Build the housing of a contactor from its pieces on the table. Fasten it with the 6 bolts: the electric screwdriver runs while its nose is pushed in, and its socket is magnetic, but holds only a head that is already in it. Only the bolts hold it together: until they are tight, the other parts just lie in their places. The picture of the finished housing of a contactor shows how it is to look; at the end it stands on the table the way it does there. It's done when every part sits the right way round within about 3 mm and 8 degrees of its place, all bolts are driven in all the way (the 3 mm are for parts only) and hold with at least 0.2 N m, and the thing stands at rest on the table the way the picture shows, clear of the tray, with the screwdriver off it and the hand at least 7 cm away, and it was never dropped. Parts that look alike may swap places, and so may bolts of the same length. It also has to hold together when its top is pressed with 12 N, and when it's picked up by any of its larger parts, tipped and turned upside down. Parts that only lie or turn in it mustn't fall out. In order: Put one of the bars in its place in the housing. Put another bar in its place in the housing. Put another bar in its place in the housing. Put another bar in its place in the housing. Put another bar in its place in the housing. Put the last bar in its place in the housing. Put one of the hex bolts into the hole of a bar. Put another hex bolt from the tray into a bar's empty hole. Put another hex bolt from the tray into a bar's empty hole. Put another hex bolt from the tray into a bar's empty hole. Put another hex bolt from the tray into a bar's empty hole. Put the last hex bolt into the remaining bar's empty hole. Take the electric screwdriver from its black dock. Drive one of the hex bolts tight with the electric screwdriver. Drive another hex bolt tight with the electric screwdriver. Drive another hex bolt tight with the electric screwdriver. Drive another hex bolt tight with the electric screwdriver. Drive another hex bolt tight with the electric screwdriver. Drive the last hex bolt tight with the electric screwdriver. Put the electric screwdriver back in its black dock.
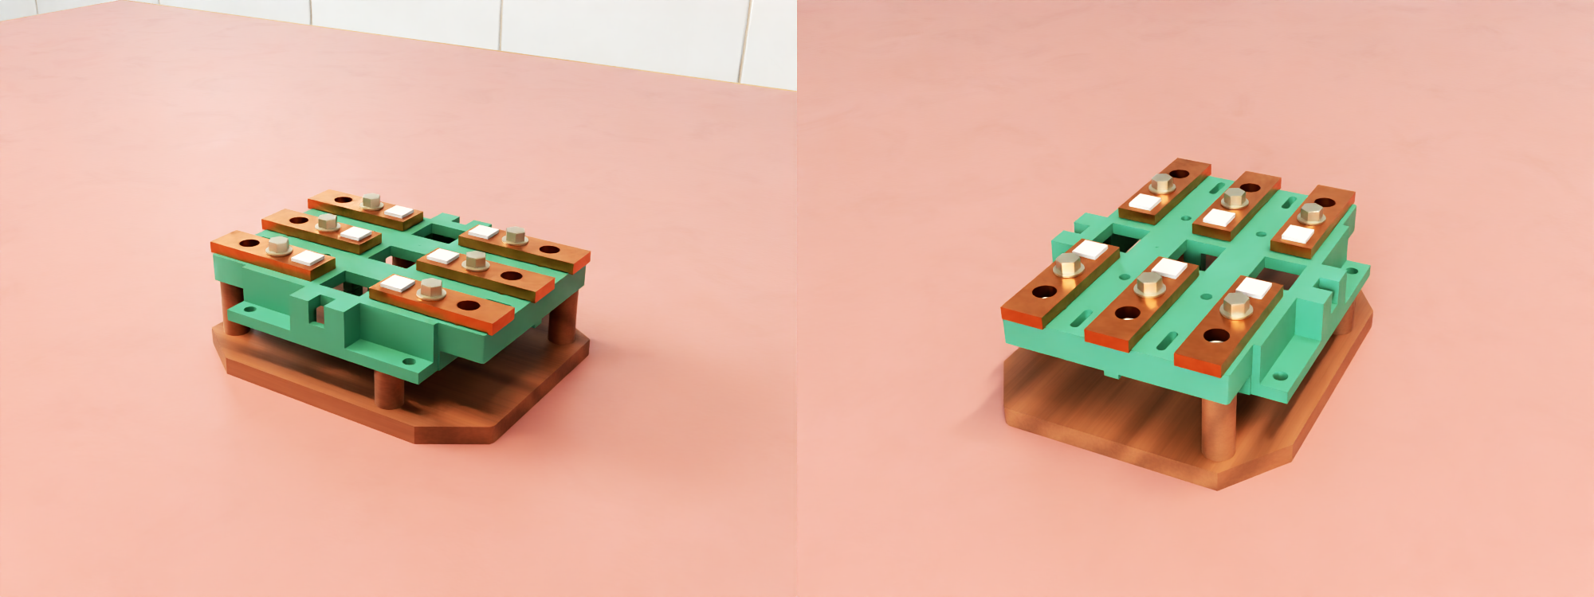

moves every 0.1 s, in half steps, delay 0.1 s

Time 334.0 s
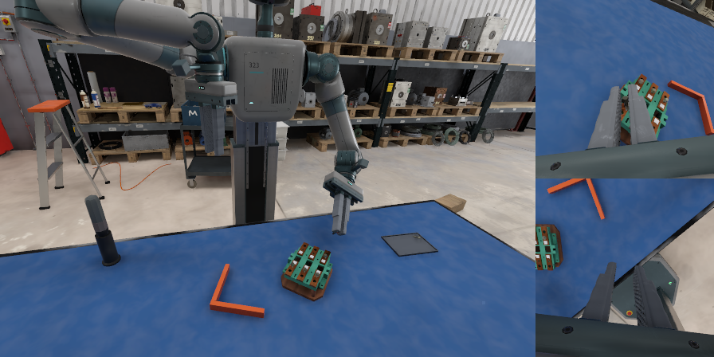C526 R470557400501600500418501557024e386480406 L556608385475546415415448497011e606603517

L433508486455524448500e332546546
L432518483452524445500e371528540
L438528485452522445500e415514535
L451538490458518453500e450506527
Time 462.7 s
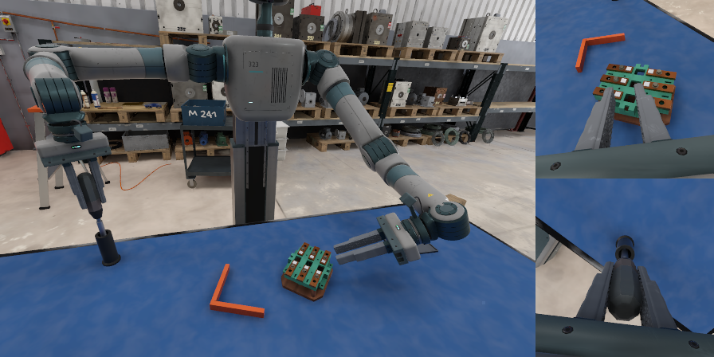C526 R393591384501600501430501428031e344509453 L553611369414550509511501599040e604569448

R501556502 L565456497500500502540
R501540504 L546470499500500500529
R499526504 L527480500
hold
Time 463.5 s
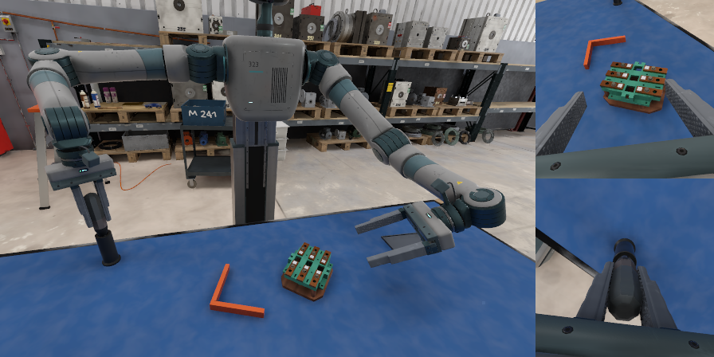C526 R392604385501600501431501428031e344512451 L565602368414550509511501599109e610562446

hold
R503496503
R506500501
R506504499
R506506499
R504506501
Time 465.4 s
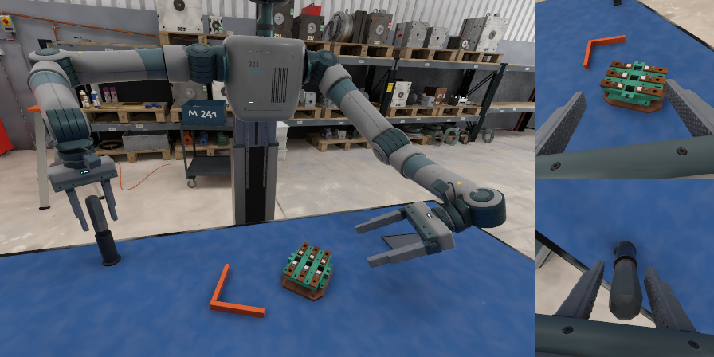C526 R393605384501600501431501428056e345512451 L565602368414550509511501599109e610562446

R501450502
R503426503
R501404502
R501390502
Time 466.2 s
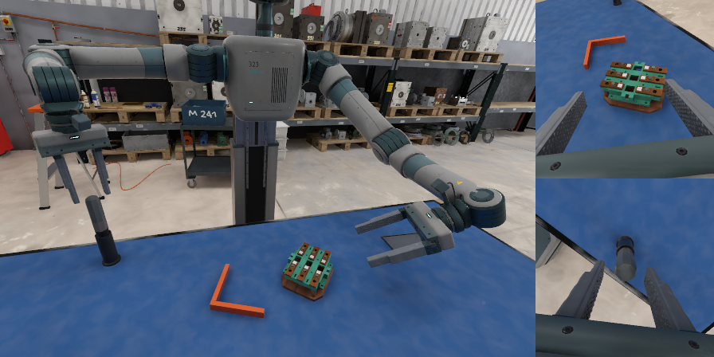C526 R393582384501600500431501428056e343508454 L565602368414550509511501599109e610562446

R501466504
hold
R501492502
hold
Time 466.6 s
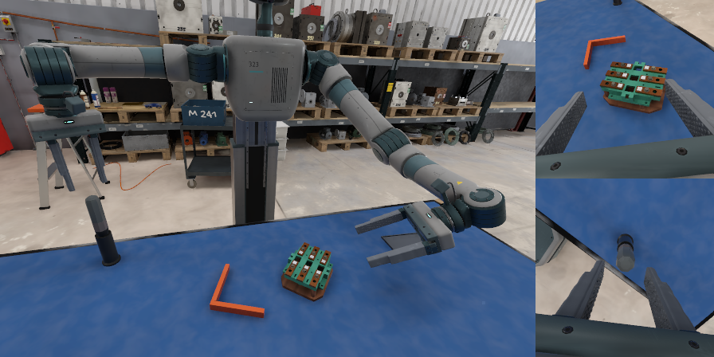C526 R393576384501600501431501428056e343507454 L565602368414550509511501599109e610562446

hold
hold
hold
hold
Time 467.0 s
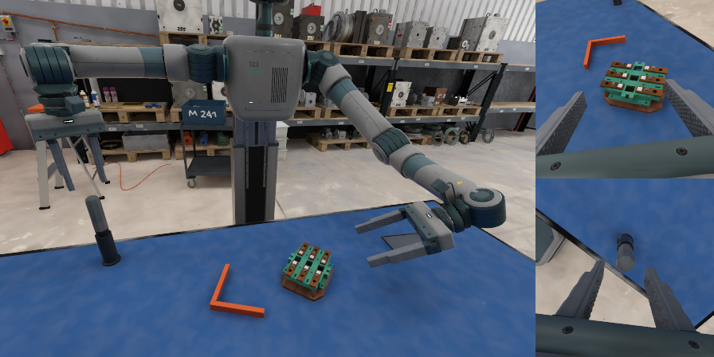C526 R393575384501600501431501428056e343507454 L565602368414550509511501599109e610562446

hold
hold
hold
hold
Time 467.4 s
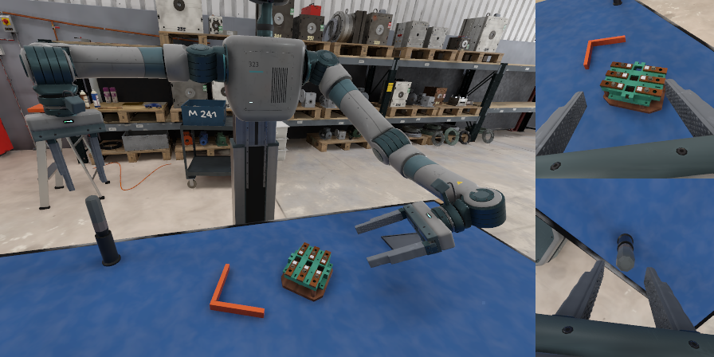C526 R393575384501600501431501428056e343507454 L565602368414550509511501599109e610562446

done
